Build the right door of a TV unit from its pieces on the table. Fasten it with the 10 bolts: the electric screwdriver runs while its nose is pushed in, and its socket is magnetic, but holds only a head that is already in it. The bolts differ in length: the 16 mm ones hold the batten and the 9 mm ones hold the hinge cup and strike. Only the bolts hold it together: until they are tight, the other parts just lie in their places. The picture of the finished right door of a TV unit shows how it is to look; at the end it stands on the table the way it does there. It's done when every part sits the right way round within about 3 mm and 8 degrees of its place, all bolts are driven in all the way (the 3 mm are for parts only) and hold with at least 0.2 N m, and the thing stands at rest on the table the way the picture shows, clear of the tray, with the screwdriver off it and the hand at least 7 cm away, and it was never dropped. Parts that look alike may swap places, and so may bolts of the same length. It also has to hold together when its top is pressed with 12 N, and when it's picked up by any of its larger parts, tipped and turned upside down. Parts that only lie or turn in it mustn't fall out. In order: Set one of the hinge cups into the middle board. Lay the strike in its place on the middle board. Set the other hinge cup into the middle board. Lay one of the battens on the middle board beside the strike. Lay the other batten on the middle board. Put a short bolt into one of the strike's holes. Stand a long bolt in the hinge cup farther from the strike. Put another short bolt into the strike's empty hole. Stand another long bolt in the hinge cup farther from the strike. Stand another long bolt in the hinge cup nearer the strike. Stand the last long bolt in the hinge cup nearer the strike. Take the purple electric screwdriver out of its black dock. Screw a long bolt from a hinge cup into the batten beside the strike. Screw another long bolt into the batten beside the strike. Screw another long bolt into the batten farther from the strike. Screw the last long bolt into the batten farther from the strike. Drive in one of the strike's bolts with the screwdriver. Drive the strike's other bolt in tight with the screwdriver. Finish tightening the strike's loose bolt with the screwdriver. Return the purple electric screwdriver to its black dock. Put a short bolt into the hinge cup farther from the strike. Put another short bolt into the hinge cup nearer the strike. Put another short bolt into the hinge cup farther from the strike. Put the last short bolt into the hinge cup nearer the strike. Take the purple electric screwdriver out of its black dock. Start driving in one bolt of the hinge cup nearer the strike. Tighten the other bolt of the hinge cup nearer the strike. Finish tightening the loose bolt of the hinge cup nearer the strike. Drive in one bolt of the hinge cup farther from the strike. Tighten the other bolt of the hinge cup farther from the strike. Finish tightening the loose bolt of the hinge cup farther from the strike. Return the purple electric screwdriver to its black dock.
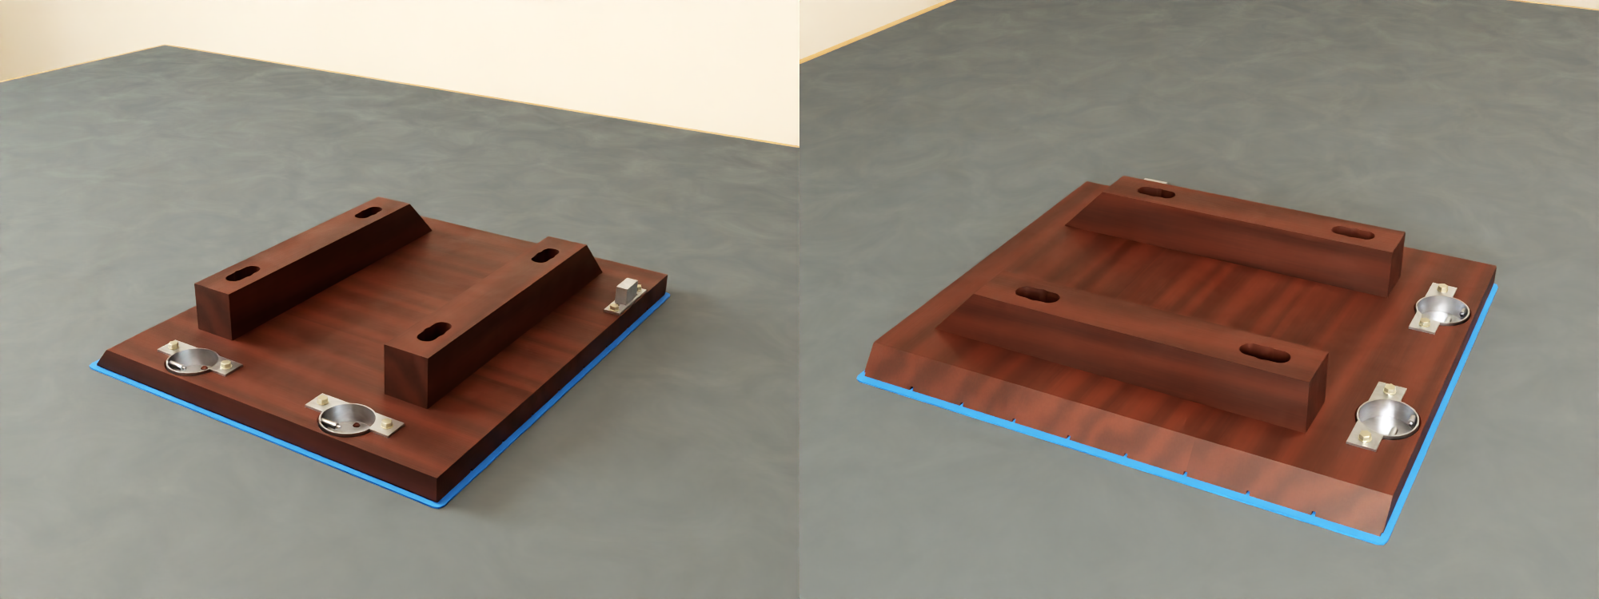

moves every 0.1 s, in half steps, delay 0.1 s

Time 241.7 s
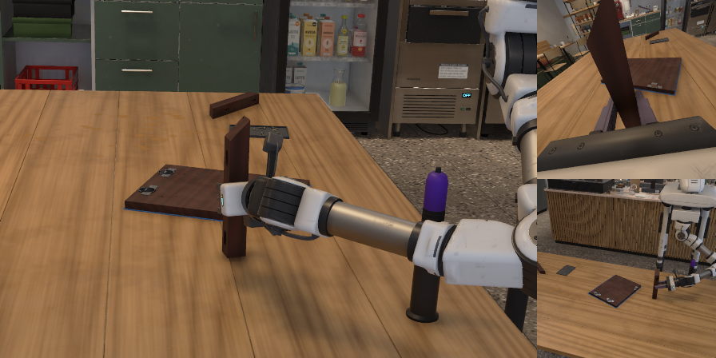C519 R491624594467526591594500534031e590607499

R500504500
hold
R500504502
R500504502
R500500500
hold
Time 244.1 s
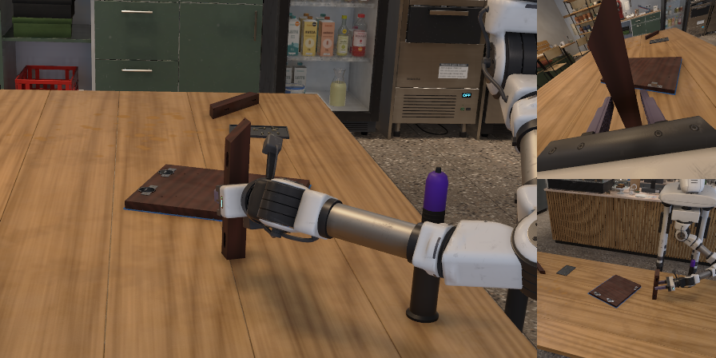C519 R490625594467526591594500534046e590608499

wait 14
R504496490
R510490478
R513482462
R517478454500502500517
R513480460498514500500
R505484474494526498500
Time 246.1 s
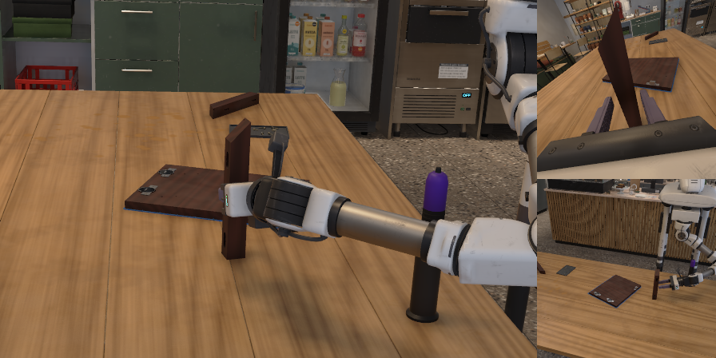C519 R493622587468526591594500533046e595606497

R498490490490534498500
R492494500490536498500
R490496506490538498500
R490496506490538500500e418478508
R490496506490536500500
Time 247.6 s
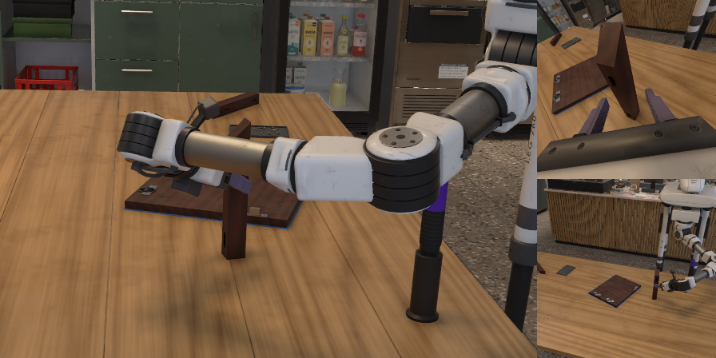C519 R489618587550550571582500442063e542584509

R492498508492538506500
R490498508492538508500
R492498506492536508500e453458545
R494498504494536508500e457446543
R494498504494536510500e461446543
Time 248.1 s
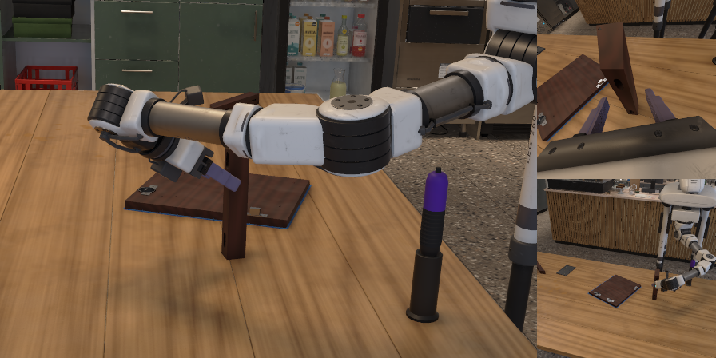C519 R486617589566558547558500419063e528576521

R494498506496534508500e465452541
R494496504496528508500e473454537
R494496502498518506500
hold
R502504500500502500500
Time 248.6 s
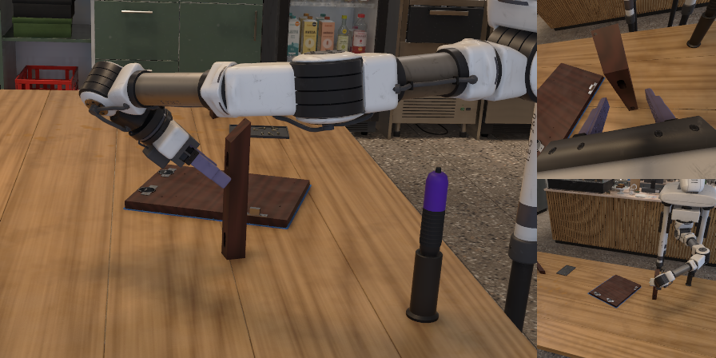C519 R485616590572564527534500406063e521564531

hold
hold
hold
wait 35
R500500500500500500478
R504506502
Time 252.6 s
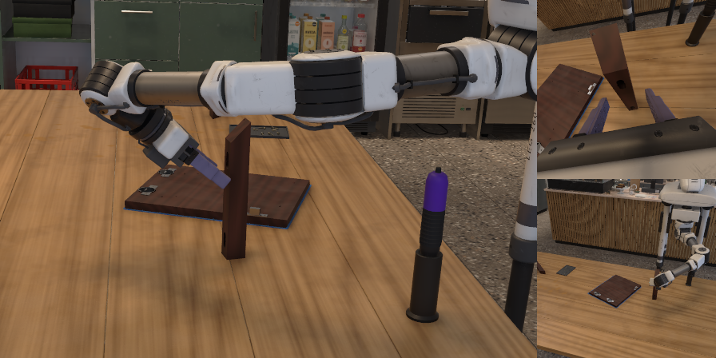C519 R485616590572564526534500406063e521565531

R512516504e502496496
R520528506e504490494
R524534509
R524534509500500500500
R522528510
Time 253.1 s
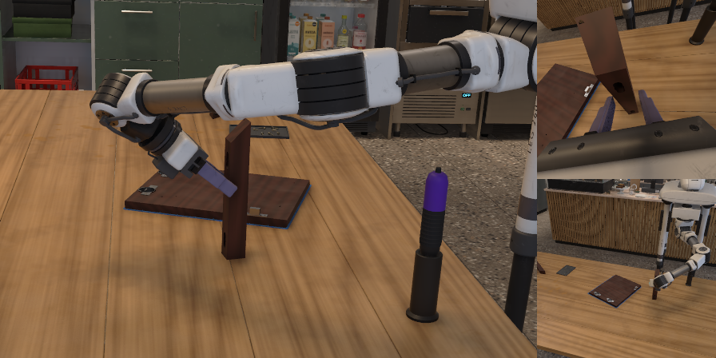C519 R490622592572564526534500406041e521564530

R516520508
R514514506
R508508504
R504504502
hold
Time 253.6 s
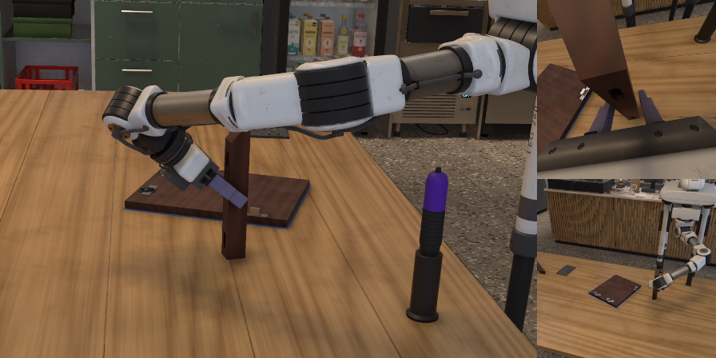C519 R493626593572564526533500406041e523567528

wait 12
R500500500500500500460
R500500500500500500460
R500500500500500500460
hold
R500500500500500500490
R500500500500500500490
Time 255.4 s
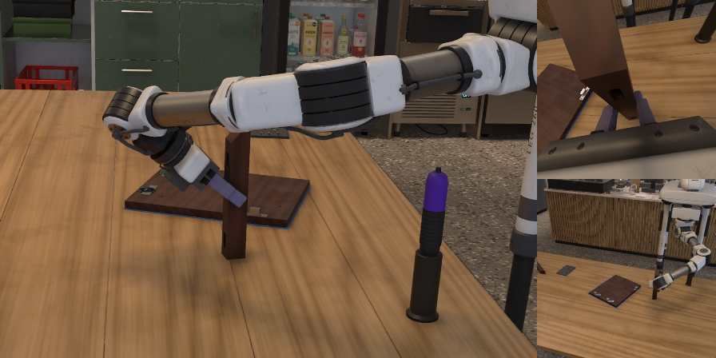C519 R493626593572564526534500406029e523567528

R500500500500500500490
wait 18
R500494500
R498480500
R496468506498502506500
R492468520494506516500
R491478534491510526500
R489494542489514532500
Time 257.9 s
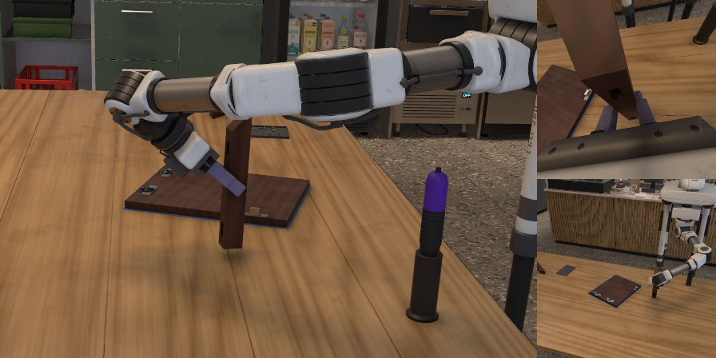C519 R492621595569568523532500405029e522563528

R489506544489514534500
R489510546491512536500
R489510546493512538500
R489510546493514538500
R489510544493514536500
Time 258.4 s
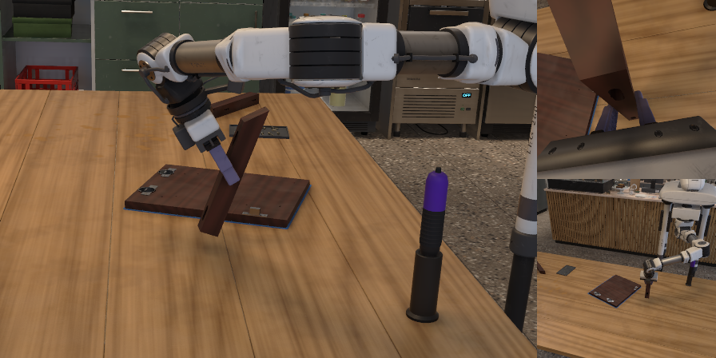C519 R490622607547588509520500402029e520553533

R489510544495514536500
R489510542497512536500
R489510542497512538500
R489510542497514538500
R491510544497514538500
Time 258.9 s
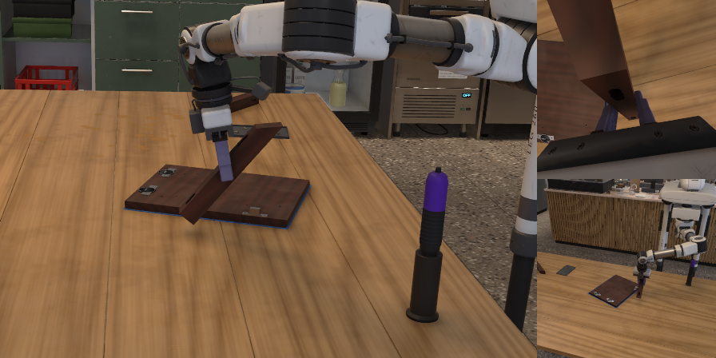C519 R487626618515599501509500400029e517546539

R491510544499512536500
R491510546501512536500
R489508546501514538500
R491508548501514538500
R489508546503514538500
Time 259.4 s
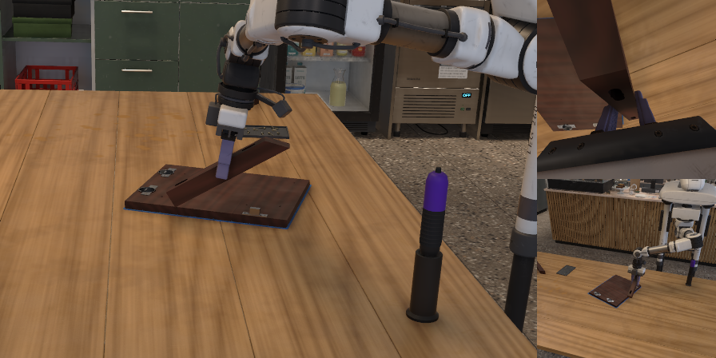C519 R484629630482598500497499400029e515541546

R489508544503514536500
R487512542505514536500
R487516542505512538500
R489524540505512536500
R493532538505512532500
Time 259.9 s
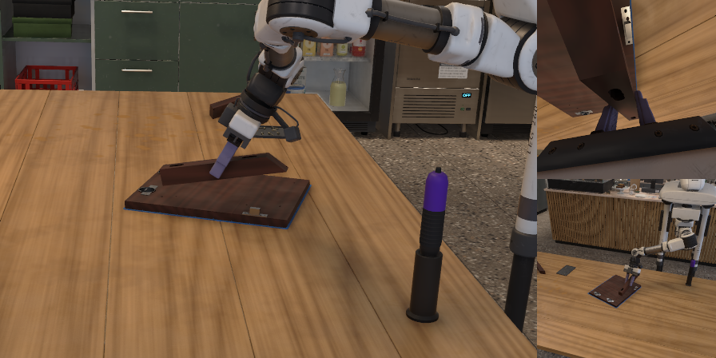C519 R481632641451587507485499401029e512542555

R495536528505508524500
R496536516504504512500
R498528504502502504500
hold
hold
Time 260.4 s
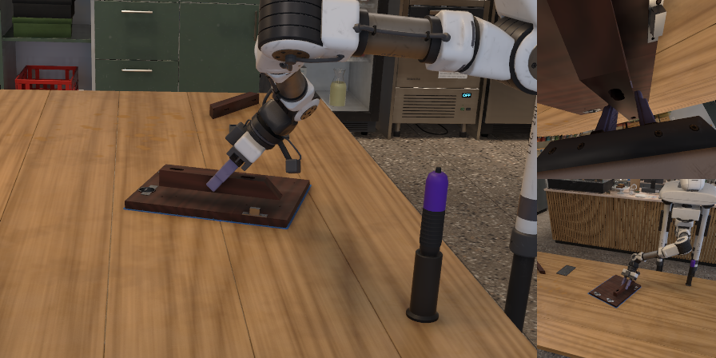C519 R480640647437577513479500402029e510551561

R500500500
R500500500
hold
hold
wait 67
R500504500
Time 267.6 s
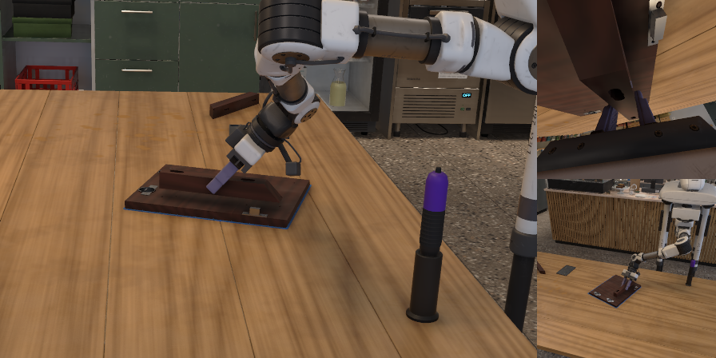C519 R480641647437577513479500402029e510551561

R500508500
R500510502
R500510502
R502510502
R502510500
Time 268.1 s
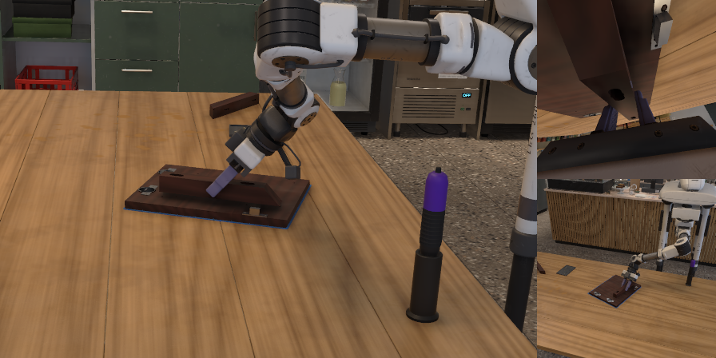C519 R480643648437577513479500402029e509553561

R500508500
R498506500
hold
R500502500
R500504500
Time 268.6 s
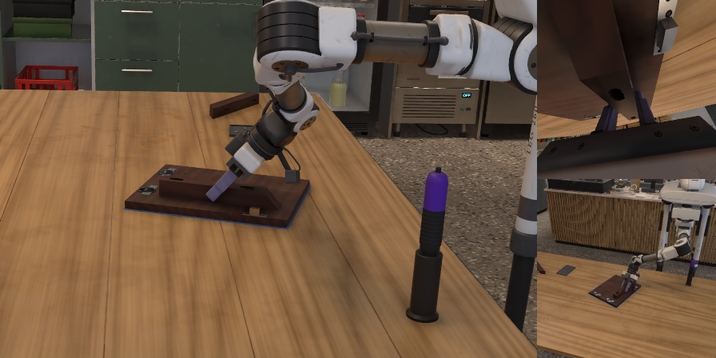C519 R480645648437577513479500402029e509554562

R500506498
hold
R502506498
R504504500
R504504502
R504504502498500500500
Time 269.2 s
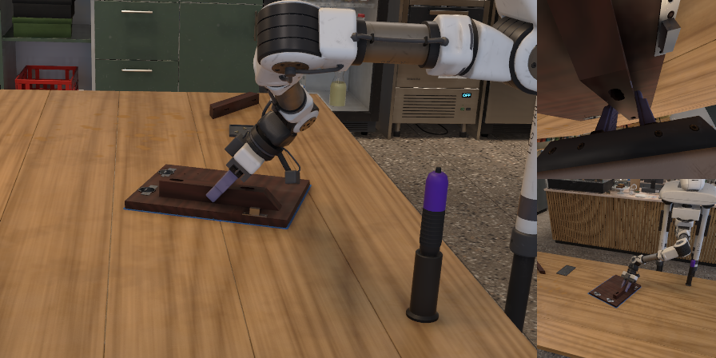C519 R480645648437577514479500402029e509555562

R502502504
R500502502
R500504500
R498504498
R498502496
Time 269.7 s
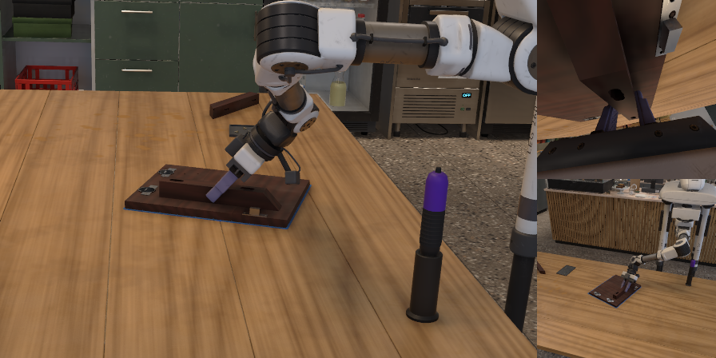C519 R480646648437577513479499402029e509555562

R500502494
R502504494
hold
R504504496
R504504498e500496506
R504504502
hold
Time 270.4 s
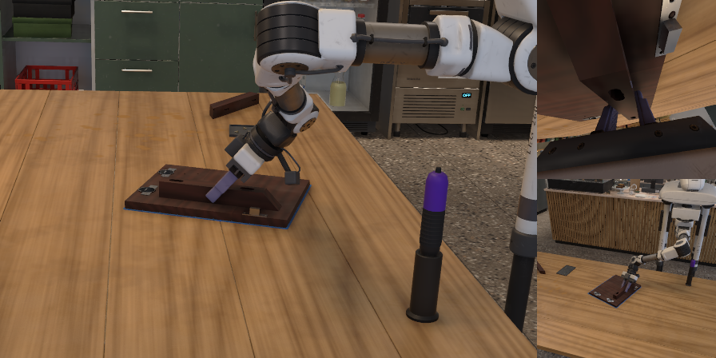C519 R480646648437577513479500402029e509555562

R502504504
R500504500
R500504498
hold
hold
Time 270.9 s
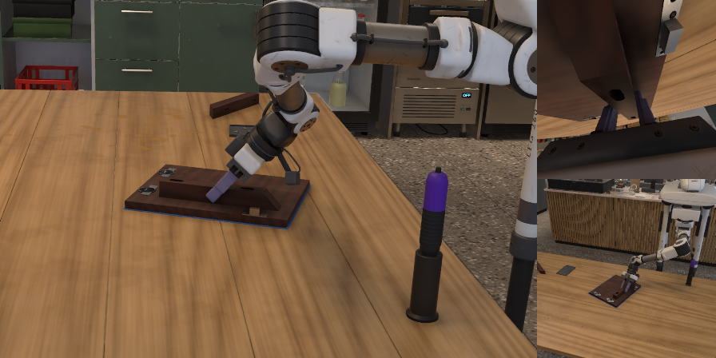C519 R480646648437576513479499402029e509555562

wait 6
R500504498500500498515
hold
hold
hold
hold
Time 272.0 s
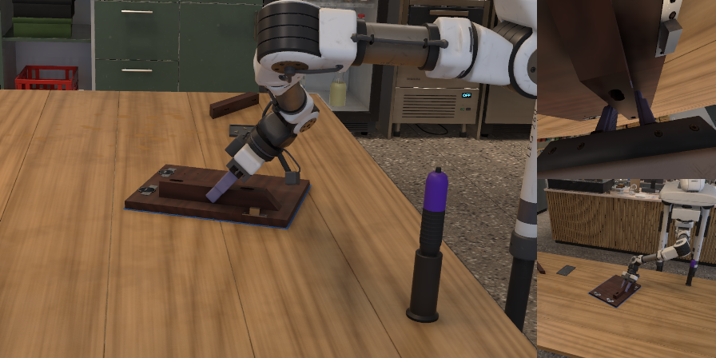C519 R480646648437577513479500402034e509555562

hold
hold
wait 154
R504494500
R512484498
R520472496
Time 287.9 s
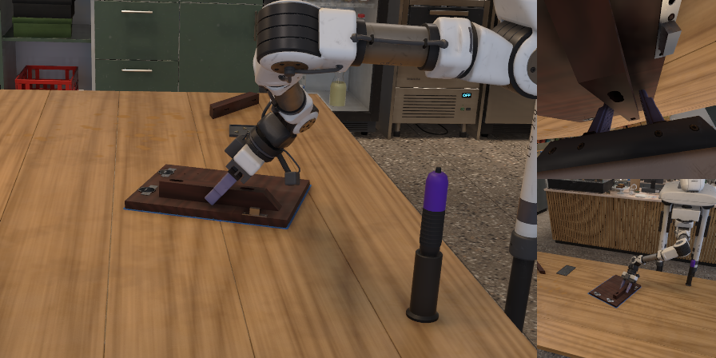C519 R480646648438577513479500402044e509555562

R528464495
R520456496
R500452498e506462494
R482456502
R474468505
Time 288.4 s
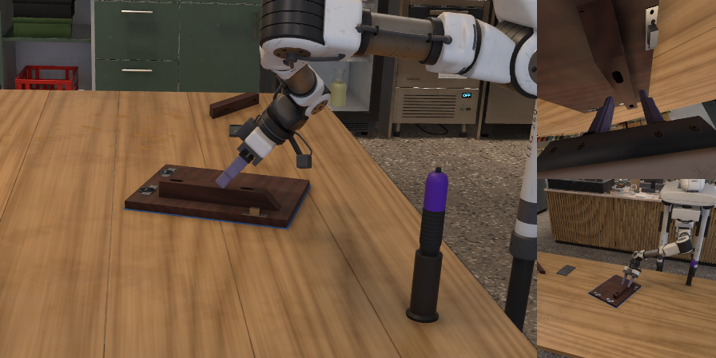C519 R484636647438577513479500402044e510548559

R478484504
R486492502
hold
R500500500
hold
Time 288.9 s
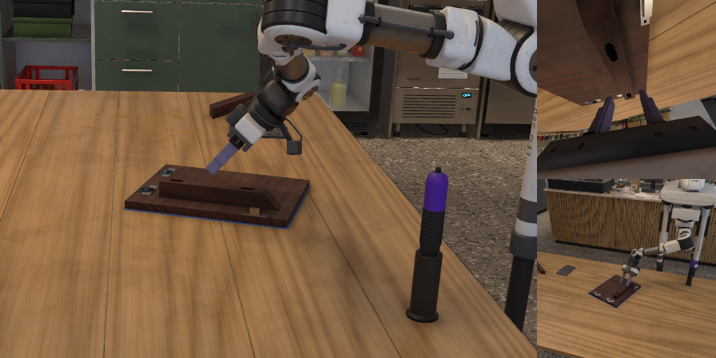C519 R480631648438577513479500402044e511545559

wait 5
B500498500
B499495500
B499492500
B499489500
B498486500
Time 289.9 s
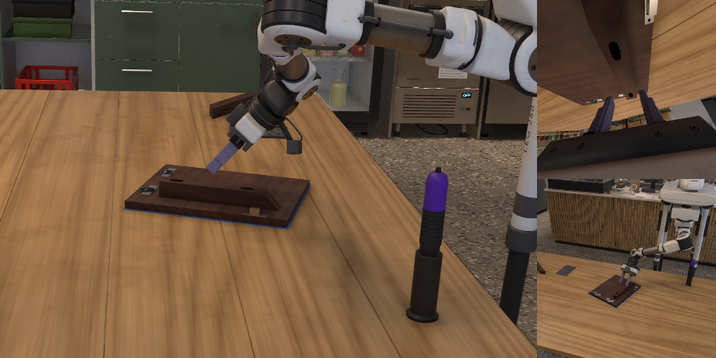C519 R480631649438577513479500402044e511545561

B498483500
B497481500
B497478499
B497475499
B497472500
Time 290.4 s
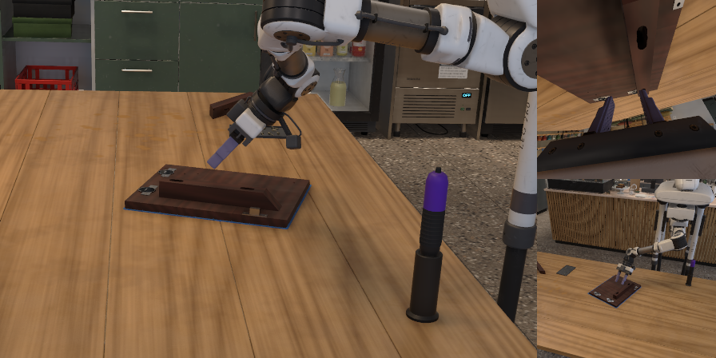C519 R480631658438577513479500402044e511545570

B496470500
B496468500
B496465499
B495463500
B495461500
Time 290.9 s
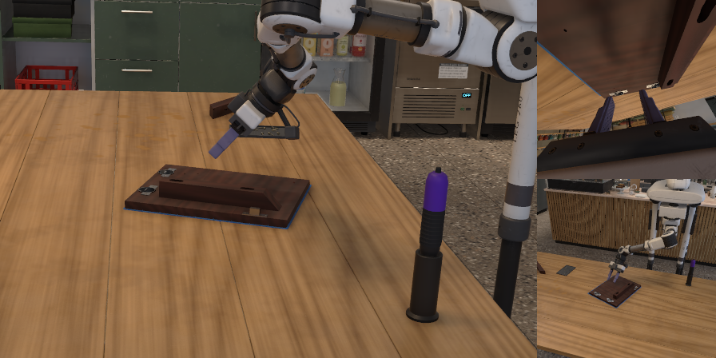C519 R479631675438577513479500402044e510545586

B495460500
B495459499
B494457499
B494456499
B494454500
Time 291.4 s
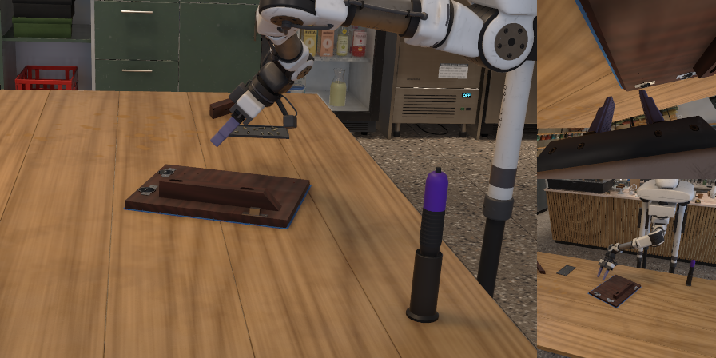C519 R479631697438577513478500402044e510545608

B495454500
B494453500
B494453499
B494452499
B494453499
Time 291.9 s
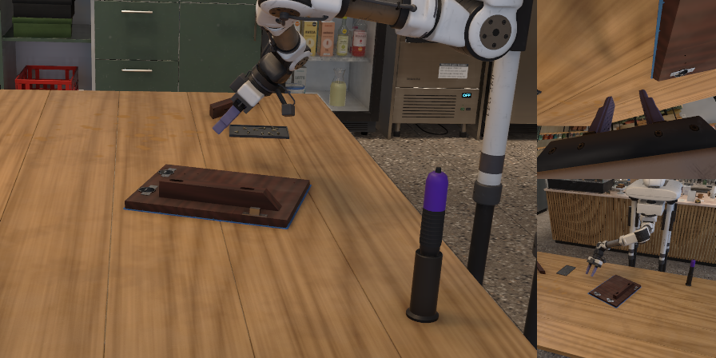C519 R479631721438577514478500402044e509545633

B494453500
B494453500
B494453499
B494454499
B494455499
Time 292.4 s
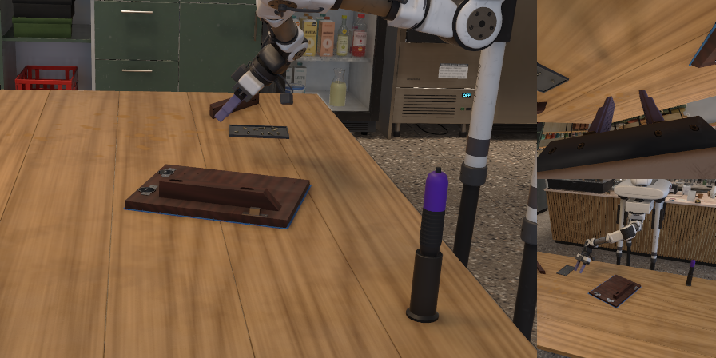C519 R479631747438577514478500402044e509545658

B495457500
B495458500
B495459500
B495461499
B495463499
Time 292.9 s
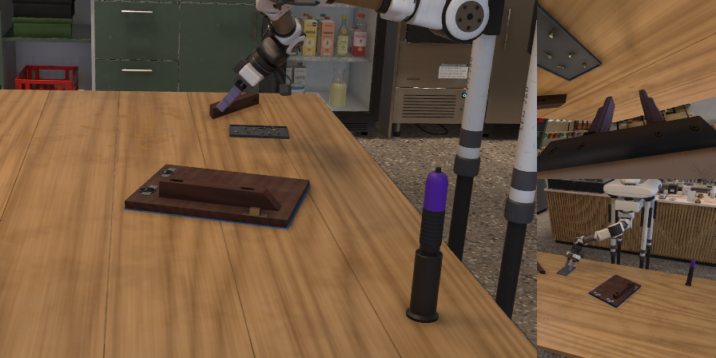C519 R478631770438577514478500402044e508545681

B495465499
B496466500
B496469500
B497471500
B497474500
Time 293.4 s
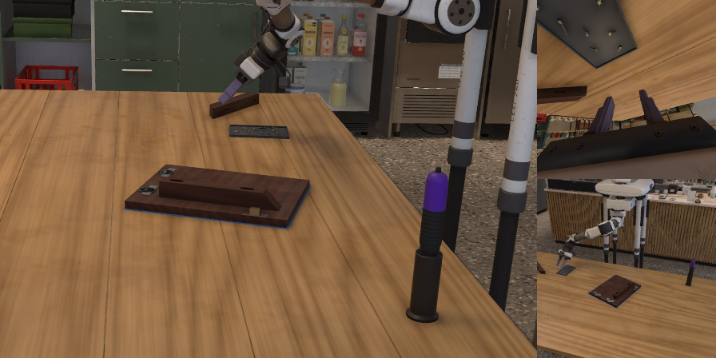C519 R478631788438577514478500402044e508545700

B497477500
B497480500
B498482499
B498485499
B498488500
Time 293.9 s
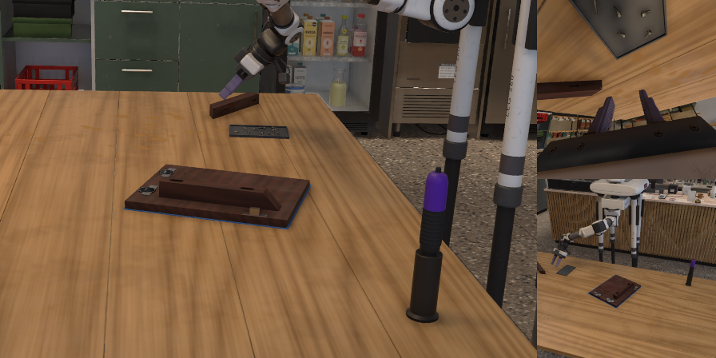C519 R478631800438577514478500403044e508545712

B499491500
B500494500
B500497500
hold
hold
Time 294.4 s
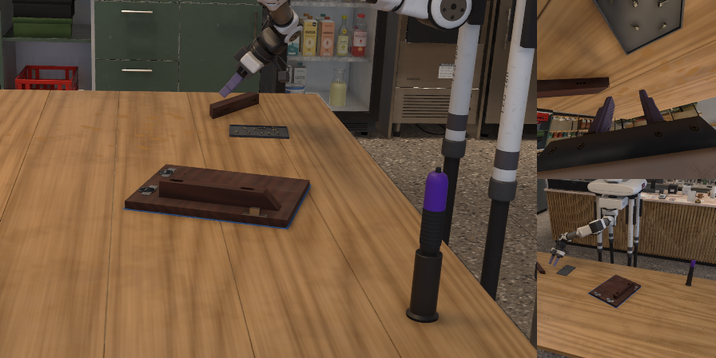C519 R478631805438577514478500403044e508545716

hold
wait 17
R500500500500500500522
R500500506500506500500
R500502514500518498500
R500502520500528498500
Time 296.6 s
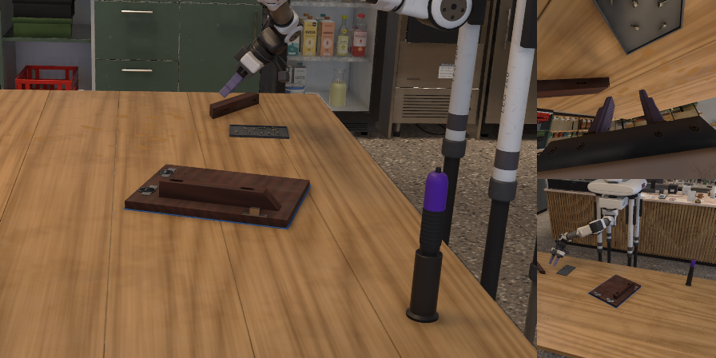C519 R478631805438577515476500403046e508545716

R501504524500534498500
R503504528498538496500
R503504530498540496500e504484494
R505504528498540496500
R505506528498540498500
